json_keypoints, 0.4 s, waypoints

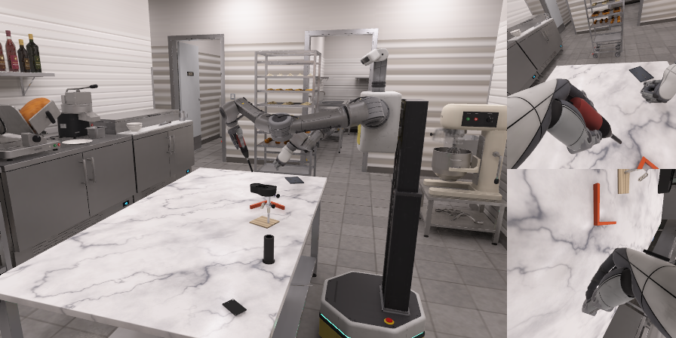R 586 -163 917, 58 -49 -66, 23 87 -44, 0, tips 19 45 122, 20 56 123, 7 48 69, -11 46 61. L 731 55 1080, -36 -8 -93, -48 87 11, 28, tips 16 -32 133, 24 -77 135, 6 -76 135, -11 -72 131. Base. Camera 143 1842 1424, 27 -93 -24, -96 -28 0
{"right": {"points": [516.7, -104.7, 995.7, 583.4, -171.9, 921.3, 588.1, -154.5, 912.5], "thumb": [18.7, 44.7, 121.8], "index": [19.7, 56.1, 122.6], "middle": [6.8, 48.4, 68.6], "ring": [-10.8, 45.9, 61.3]}, "left": {"points": [774.1, 64.1, 1191.1, 719.3, 75.7, 1082.3, 742.8, 33.6, 1076.8], "thumb": [15.6, -31.9, 133.1], "index": [24.1, -77.4, 135.2], "middle": [6.4, -75.7, 135.0], "ring": [-10.9, -72.4, 131.1]}, "base": [0.0, 0.0, 0.000]}

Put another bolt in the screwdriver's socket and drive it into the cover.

{"right": {"points": [521.6, -27.5, 969.2, 611.1, -85.9, 913.6, 617.7, -67.6, 908.8], "thumb": [18.7, 48.4, 120.5], "index": [20.3, 52.4, 120.7], "middle": [6.7, 47.6, 69.4], "ring": [-10.8, 45.5, 62.1]}, "left": {"points": [803.2, 40.8, 1135.3, 747.7, 44.1, 1027.7, 763.9, 14.9, 1023.7], "thumb": [18.1, -69.9, 116.0], "index": [21.8, -46.8, 124.0], "middle": [6.7, -63.7, 131.0]}, "base": [-0.1, -0.1, 0.000]}
